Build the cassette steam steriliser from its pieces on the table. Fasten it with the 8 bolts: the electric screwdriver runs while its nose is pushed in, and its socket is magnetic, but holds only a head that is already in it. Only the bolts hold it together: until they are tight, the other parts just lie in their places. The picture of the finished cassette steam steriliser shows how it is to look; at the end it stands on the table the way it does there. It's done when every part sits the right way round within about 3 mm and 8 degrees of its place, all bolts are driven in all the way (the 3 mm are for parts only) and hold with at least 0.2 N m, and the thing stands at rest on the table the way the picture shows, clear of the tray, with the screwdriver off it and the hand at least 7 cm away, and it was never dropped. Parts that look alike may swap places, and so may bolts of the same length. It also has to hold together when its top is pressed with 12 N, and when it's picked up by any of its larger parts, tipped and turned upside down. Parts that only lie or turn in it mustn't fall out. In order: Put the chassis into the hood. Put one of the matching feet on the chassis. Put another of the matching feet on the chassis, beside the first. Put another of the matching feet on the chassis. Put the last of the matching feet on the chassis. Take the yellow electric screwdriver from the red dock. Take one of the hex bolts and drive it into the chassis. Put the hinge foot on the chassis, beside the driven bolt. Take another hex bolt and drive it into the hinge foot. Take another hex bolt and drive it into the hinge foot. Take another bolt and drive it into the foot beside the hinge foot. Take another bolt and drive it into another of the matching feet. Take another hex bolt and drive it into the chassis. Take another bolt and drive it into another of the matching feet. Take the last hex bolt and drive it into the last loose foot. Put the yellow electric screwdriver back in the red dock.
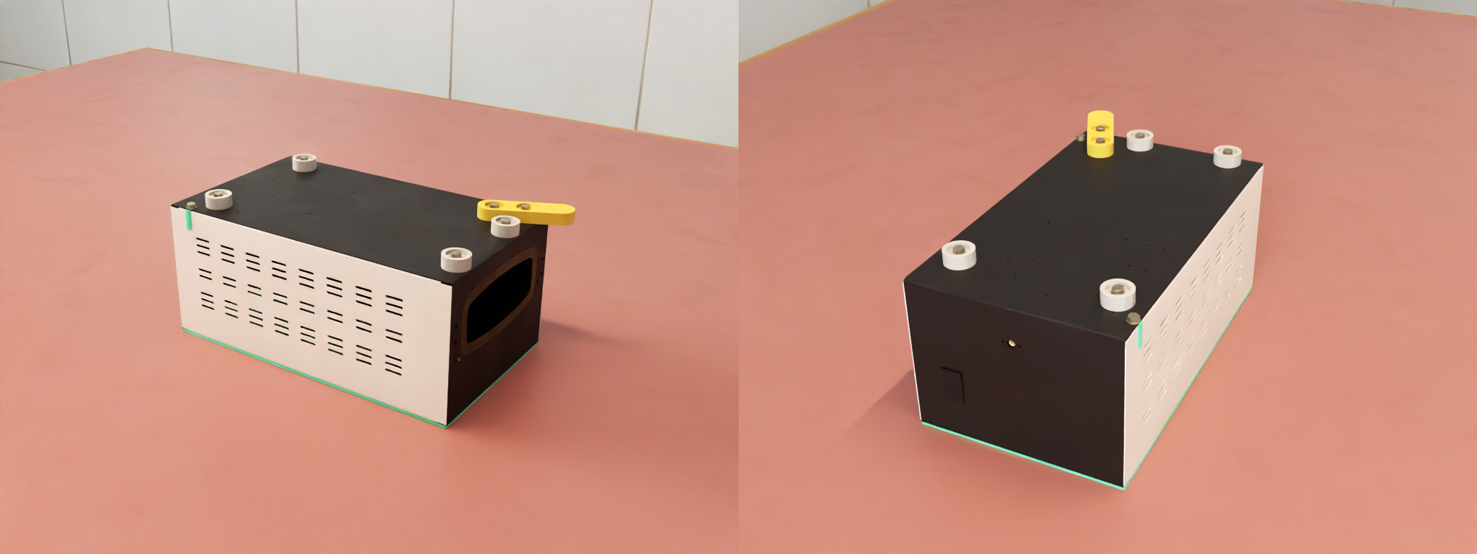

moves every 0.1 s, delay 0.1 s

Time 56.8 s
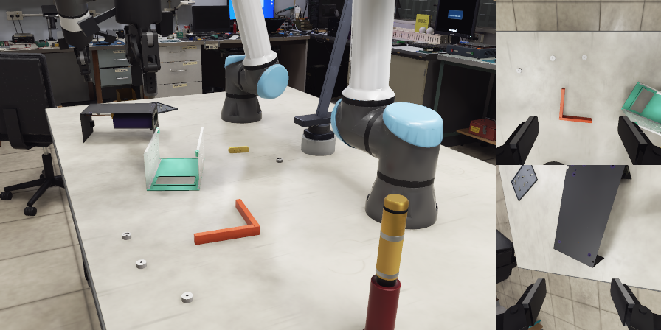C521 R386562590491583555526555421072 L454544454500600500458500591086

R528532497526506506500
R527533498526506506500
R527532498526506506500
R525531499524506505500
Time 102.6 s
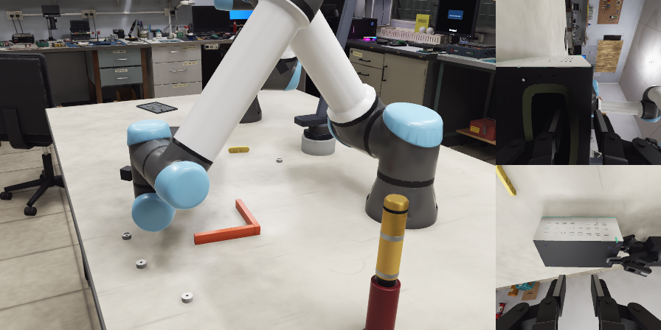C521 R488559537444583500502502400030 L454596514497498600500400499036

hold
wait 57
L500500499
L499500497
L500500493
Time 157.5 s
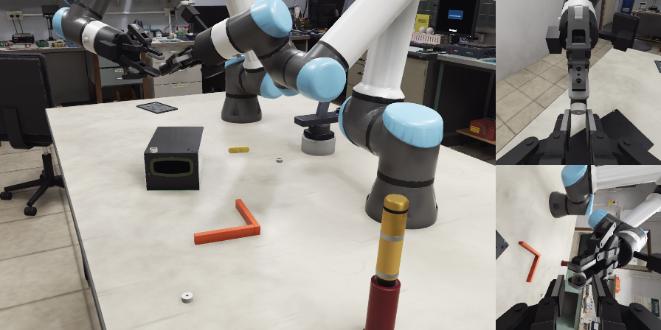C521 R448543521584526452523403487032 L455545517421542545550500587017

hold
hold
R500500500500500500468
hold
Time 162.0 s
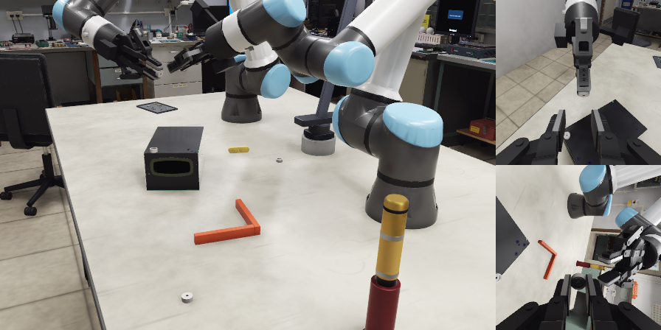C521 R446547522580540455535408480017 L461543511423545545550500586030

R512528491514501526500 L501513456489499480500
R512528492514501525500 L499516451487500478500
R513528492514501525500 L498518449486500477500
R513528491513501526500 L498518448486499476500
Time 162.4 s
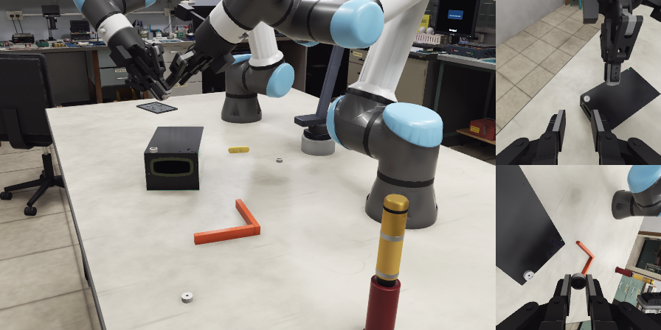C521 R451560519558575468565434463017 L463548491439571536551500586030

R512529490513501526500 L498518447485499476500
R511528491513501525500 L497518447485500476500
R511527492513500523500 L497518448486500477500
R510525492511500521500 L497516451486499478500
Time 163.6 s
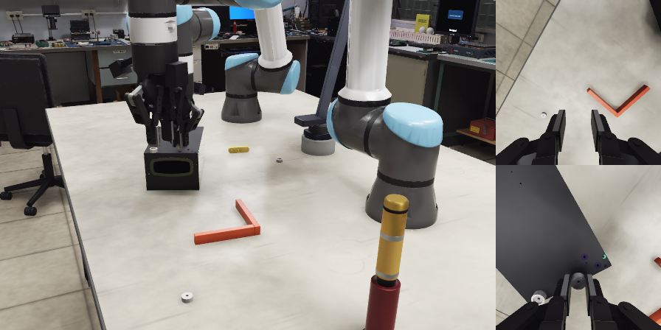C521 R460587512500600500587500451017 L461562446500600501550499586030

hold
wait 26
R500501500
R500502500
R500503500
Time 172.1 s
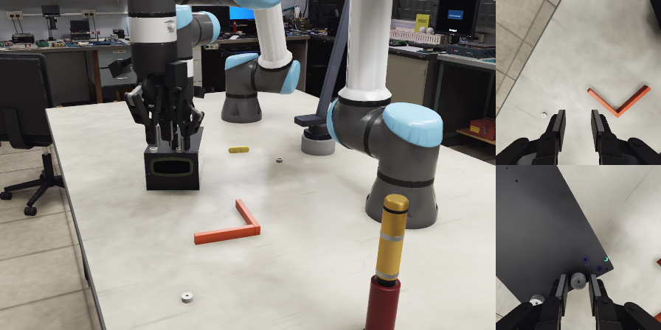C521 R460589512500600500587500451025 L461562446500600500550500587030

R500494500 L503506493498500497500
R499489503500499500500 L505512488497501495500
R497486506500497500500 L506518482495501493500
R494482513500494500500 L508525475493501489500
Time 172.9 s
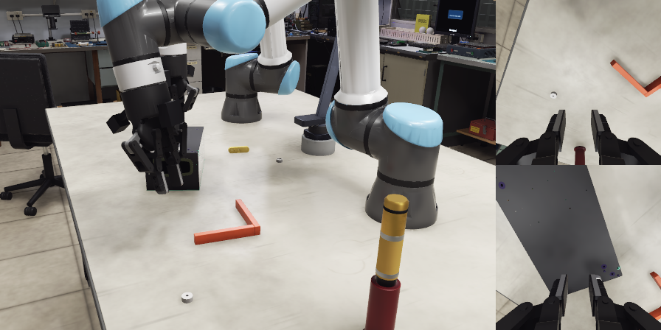C521 R454577524500600499595500467025 L467579429524596484553501585030

R478484547501479500500 L513535462489503484500
R478486547501479500500 L512534465490503486500
R478486547501479500500 L511533468490502487500
R479487547501478501500 L509530474492502489500
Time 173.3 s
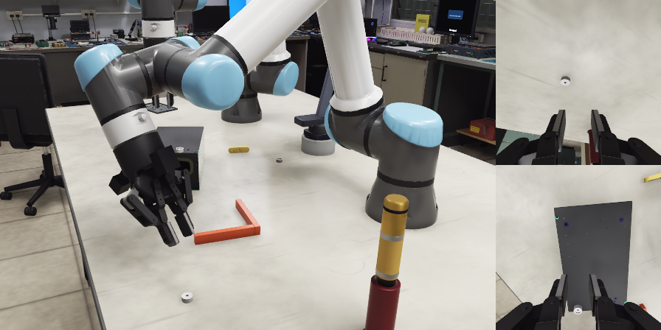C521 R445570544501600500600499498025 L473594413544585471556500583030

R479489548501478501500 L506528481494502492500
R478490548501478500500 L504523488495501495500
R478491548501478500500 L502519493497501497500
R478492549501478501500 L500512497
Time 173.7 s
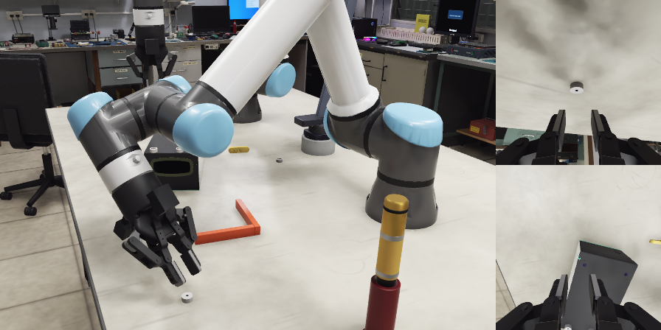C521 R436565565501600499595499531025 L475605406552577464557500582030

R479493549502479501500 L500508499
R478494549502478500500 L500504500
R478496549501478500500
R478498549501479500500
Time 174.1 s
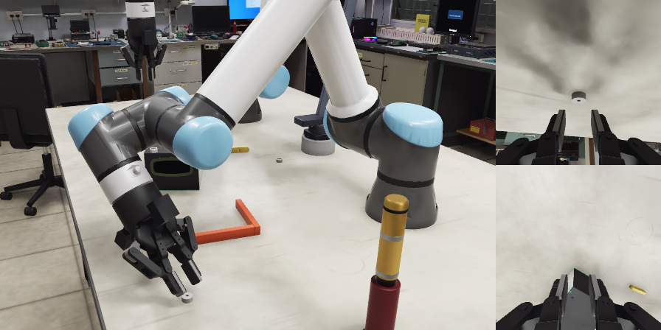C521 R426562586501600500580499561025 L475608405553577463557500582030

R478498548501479501500
R480499543501481501500
R483500536502484501500
R487501526502488500500
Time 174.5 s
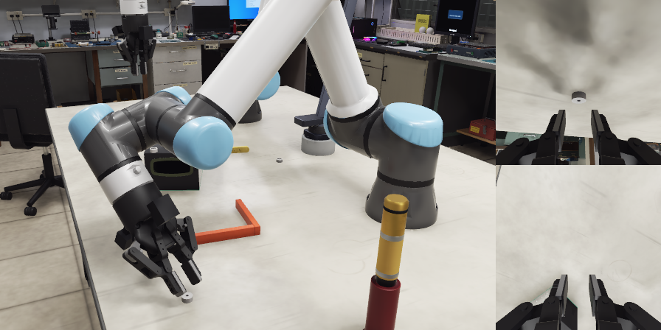C521 R418562606501600500558500581025 L475608405553577463557500582030

R492501517501492500500
R495501510501495500500
hold
hold
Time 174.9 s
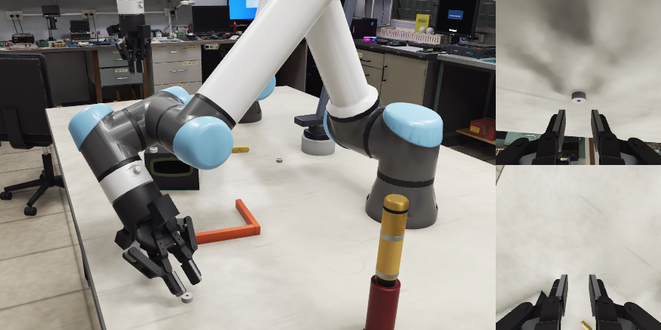C521 R414562612501600501549499587025 L475608405552577463557500582030

hold
R500500500
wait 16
L500502500
L500503500
L501506500
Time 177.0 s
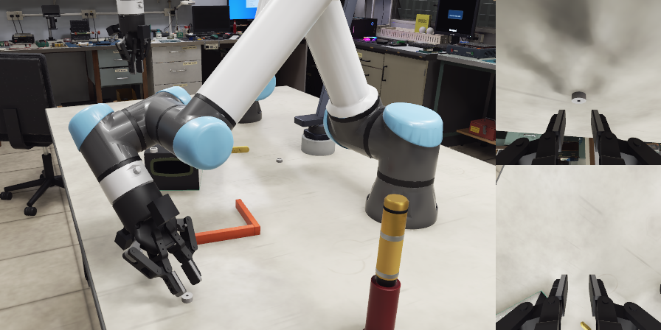C521 R414562612501600501549498587025 L475609405552577463557500582030

L500507500
L500507501
L500504500
L500502500
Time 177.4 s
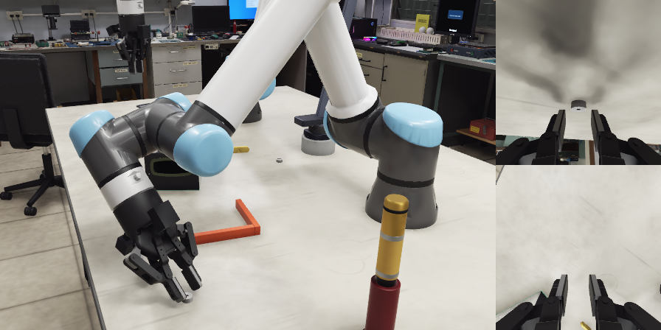C521 R414562612501600501549498587025 L475611405553577463557500582030

L500501500
L500500500500500500470
hold
L500500500
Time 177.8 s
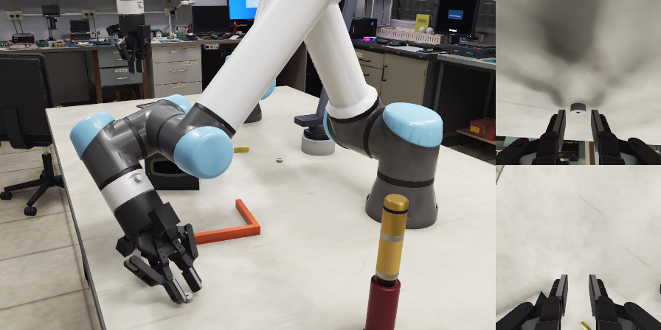C521 R414562612501600501549498587025 L475612406553577463557500582030

hold
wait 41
R500500500500500500507
R501500498500501499500 L500498500
R502499494501503497500 L500495500
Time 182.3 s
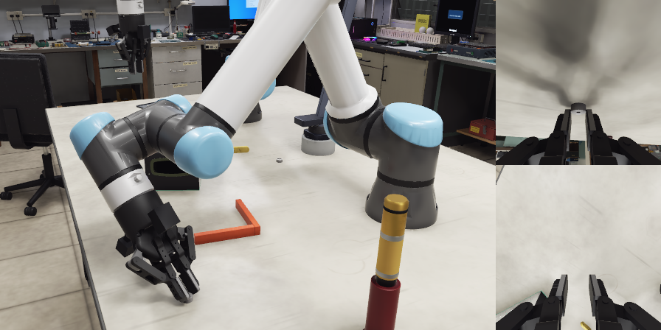C521 R414562612501600501549498587026 L475612406553577463557500582017

R503497488502506494500 L500490502500500501500
R504495481503509491500 L499486506501499502500
R506493474503512487500 L497481514503499505500
R508491468504515484500 L496477522506500509500
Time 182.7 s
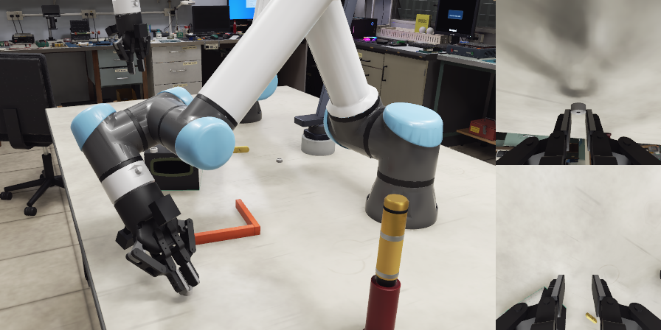C521 R416561607509600504556492583032 L475608407551578464557500582017

R509490464505517482500 L494474531509500513500
R509490462505518480500 L493474539511499516500
R509490461504519480500 L492475545512499518500
R509490461504519480500 L492476548513499519500
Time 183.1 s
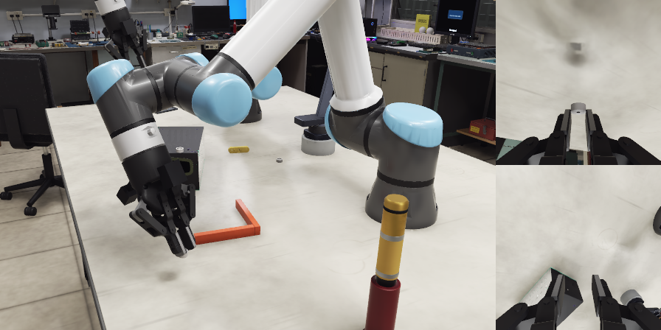C521 R419557594531595506568474568032 L473599417539587471557501582017

R509490461504518480500 L491476549514499519500
R509490461504518479500 L490476550514499520500
R509489461505519479500 L491476549514499520500
R509489461505519480500 L491475548514499520500
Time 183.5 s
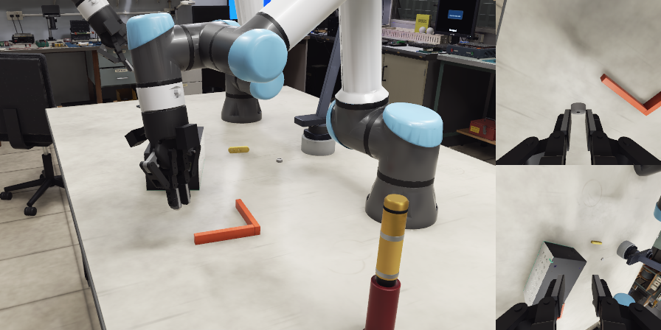C521 R424552575559580499573447543032 L469587441510599490555503583017

R509489461504518480500 L491474548514499520500
R508489461504518480500 L491474548514499520500
R507488460504519480500 L490474549514499520500
R507488460504519480500 L490474549514499519500
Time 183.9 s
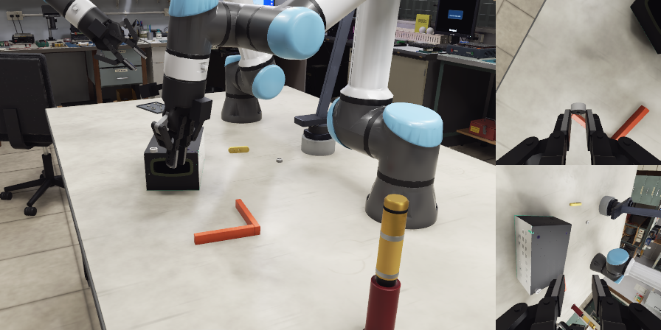C521 R428547559577562486563425518032 L465576462480598509553503584017

R507489460504519480500 L491473550514500520500
R507490460504519480500 L491473550514500520500
R508490463503518482500 L491473548513500520500
R510493467503515485500 L491474548513500520500
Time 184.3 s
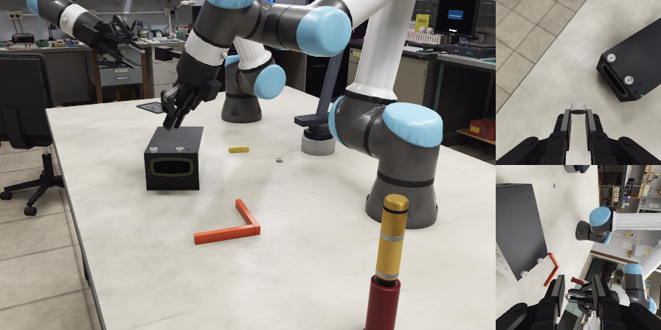C521 R431542541586541468542409497032 L461564483454585526552502586017

R512495472502512488500 L491473548514499521500
R514499477501508491500 L491473546514499520500
R514501483500505495500 L492475543512500518500
R513503489500503498500 L494480538511501516500
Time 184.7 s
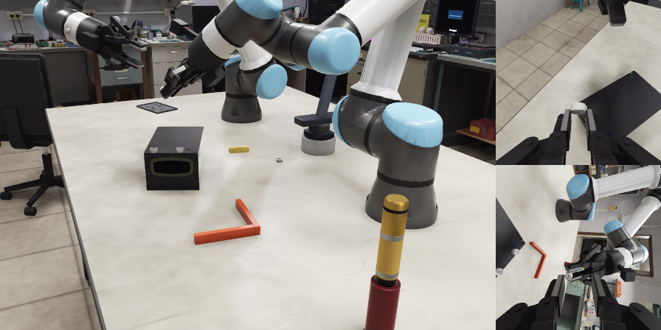C521 R436540530585528456525404487032 L458554501434566537550501587017

R510502493 L495485529509501512500
R507502495 L496490519506501509500
R504501498 L498495511504500505500
L499499504502500502500
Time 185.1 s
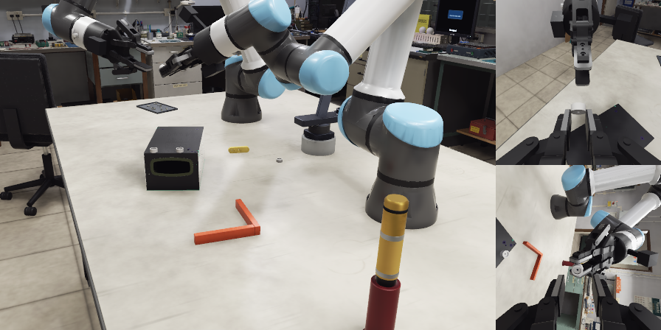C521 R441541525584526453522403486032 L455546516422545544550500587017

hold
hold
L500500500
hold
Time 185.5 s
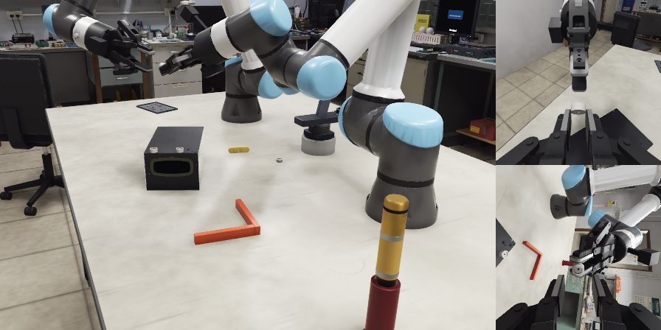C521 R442541525584526453522403486032 L455545517422543545550500587017

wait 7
R502500499
R504501497
R507502495
R509504494499500500500
R510504494
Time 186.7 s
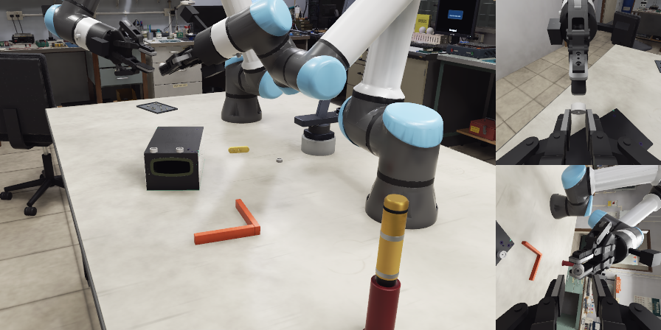C521 R443542524584526453522403486032 L455545517422543545550500587017

R509503494
R507502495
R506502496
R504501498
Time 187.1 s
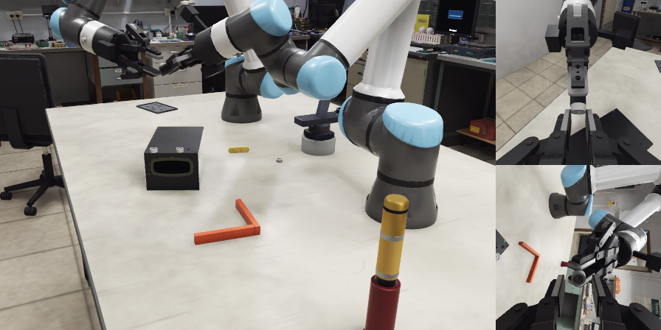C521 R447543521584525453522403487032 L455545517422543545550500587017

R503500499
R501500499
hold
hold
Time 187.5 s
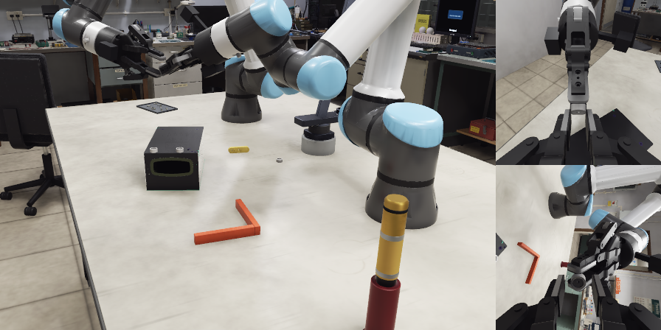C521 R449544521584526453522403487032 L455545517422543545550500587017

R500500500500500500468
hold
hold
hold
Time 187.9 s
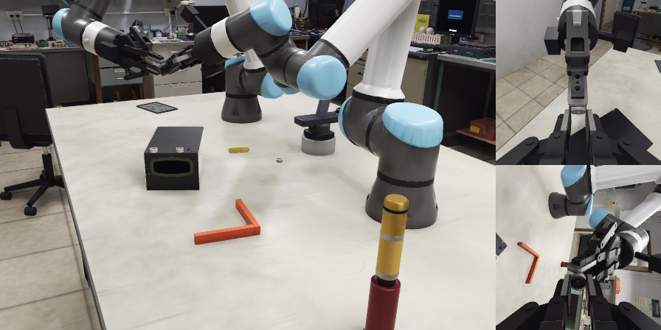C521 R448544521584526453522403487017 L455545517422543545550500587017

hold
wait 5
L500500500500500500514
hold
hold
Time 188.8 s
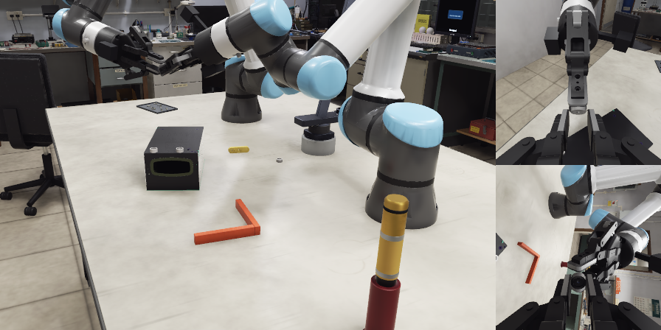C521 R448544520584526453522403487017 L455545517422543545550500587032

hold
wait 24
R498500501 L502499499
R495499503 L505497497
R494501507501500502500 L509495495
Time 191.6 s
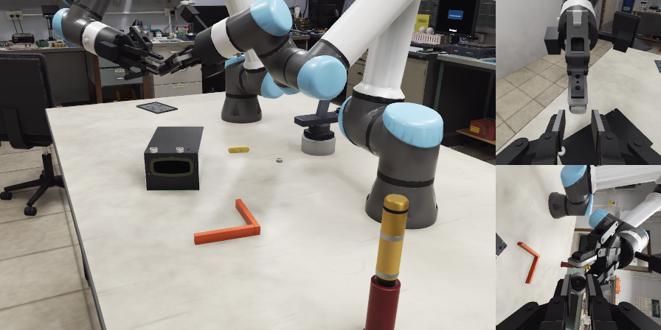C521 R448544521584526453522403487017 L455545517422543545550500587031

R495504511503500505500 L512494492
R499509515506500510500 L514494486498500498500
R504514519508500514500 L514496480497500495500
R509519521511501519500 L511501471495500490500
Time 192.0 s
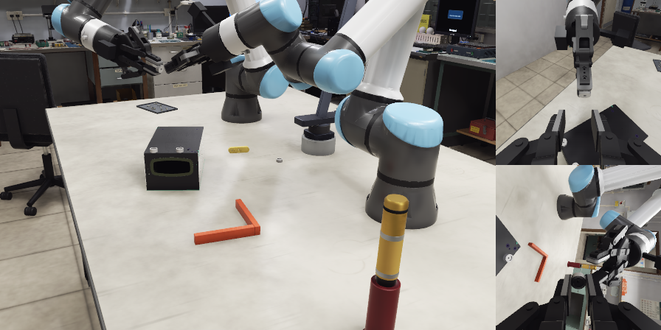C521 R446546525582534454529406483017 L460543513422544545550500587031

R513525523513501523500 L507506464492500486500
R516528524514501525500 L503510457489500482500
R517528524515501526500 L500514452487499479500
R517527524515500526500 L499517450486499477500
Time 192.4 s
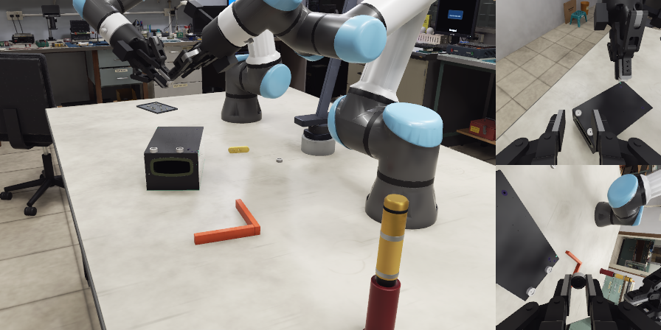C521 R451556535568563462555423468017 L463545498432561540550500586031

R517527525514500526500 L498518449486500476500
R517527525514500526500 L497518448486500476500
R517527525514501526500 L497518447485499476500
R516527524514501524500 L497518448485499477500
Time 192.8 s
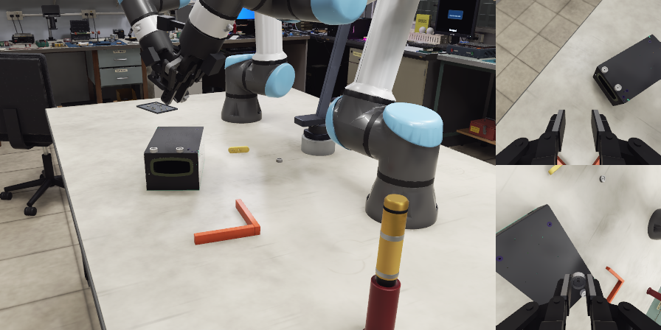C521 R458568545539589478578455456017 L463553476457586526551499586031

R514526521513500522500 L496517450486500478500
R511524517510500518500 L497515456487500480500
R509522514508500514500 L497513462489500483500
R506518509505500509500 L498509473492499488500
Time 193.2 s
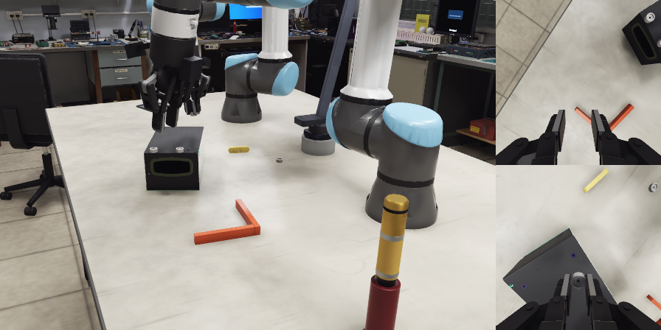C521 R464579555509599495586490450017 L462560455487599509550499586031

R504515504 L498507482494499492500
R502511501501500502500 L498503491496500496500
R501507500
R500503500
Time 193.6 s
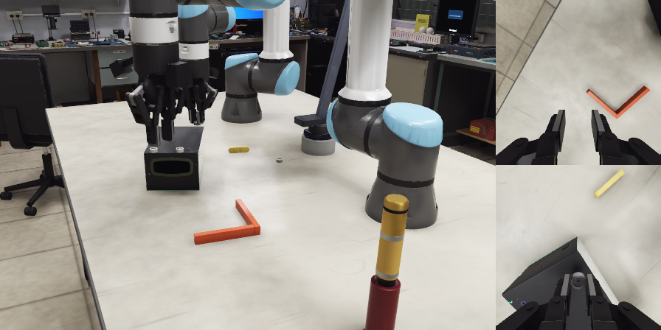C521 R465586557500600500586500450017 L461562447500600501550500587031

hold
hold
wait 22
R500501500
R500503500
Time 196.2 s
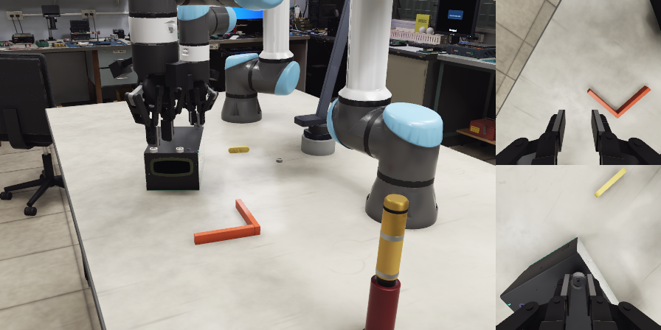C521 R465587557500600500586500450017 L461562447500600500550500587031

R500504500
R500504500
R499503500
hold
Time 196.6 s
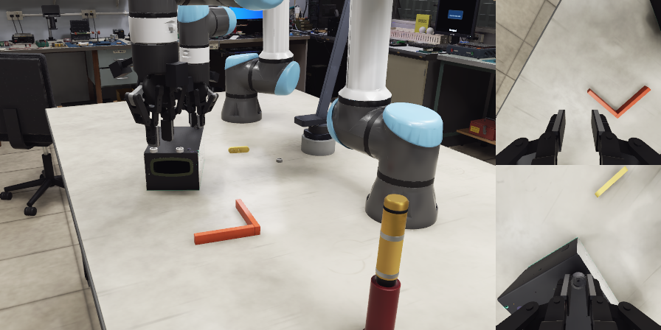C521 R465588557500600500586500450017 L461562447500600500550500587031

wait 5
R500500500500500500514
R500500500500500500508
hold
hold
hold
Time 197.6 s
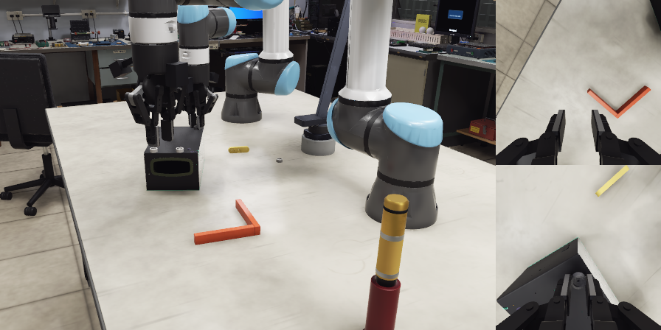C521 R465588557500600500586500450017 L461562447500600500550500587031

hold
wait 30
R500499500 L501501502500499500500
R501496500 L503502506500497500500
R499491502 L507504513500495500500
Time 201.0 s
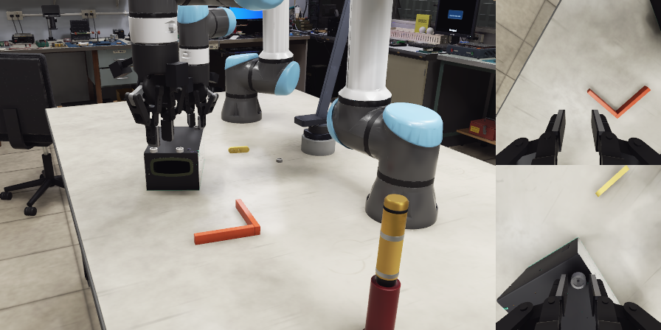C521 R465588557500600500586500450025 L461562447500600500550500587031

R496487505500501500500 L512507522500491500500
R491484509500504500500 L517511531500488500500
R485482516500507500500 L521513538500485500500
R478481523500510500500 L524515543500483500500
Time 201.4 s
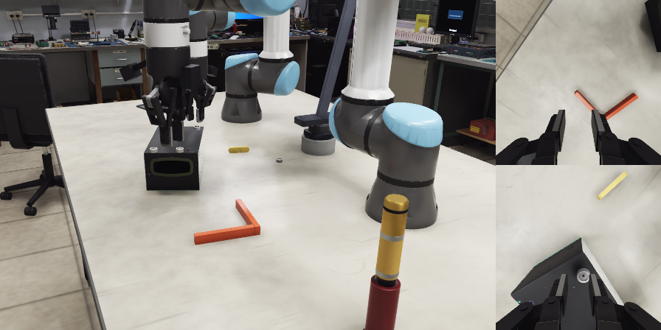C521 R463583559500600500585500448025 L466566456500600500538500593031

R472483531501512500500 L525515546500482500500
R468486536501514500500 L525516546500482500500
R466487539501516500500 L525516546501482500500
R465488539501516500500 L525516545501482500500
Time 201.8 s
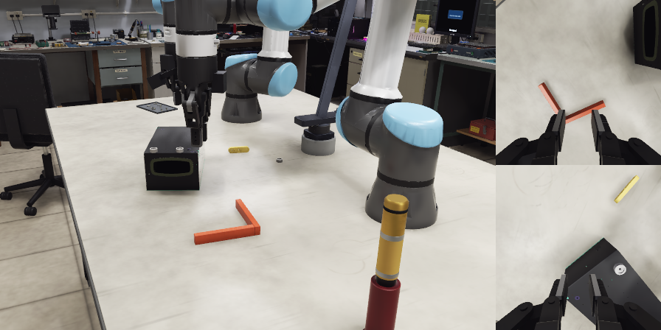C521 R452576572500600500575500433025 L477572476500600499512501599031

R464488539501516500500 L525515545501481500500
R464488539501516500500 L525515545501481500500
R465487539501516500500 L524515545500482500500
R464486539502516500500 L524515546500482499500
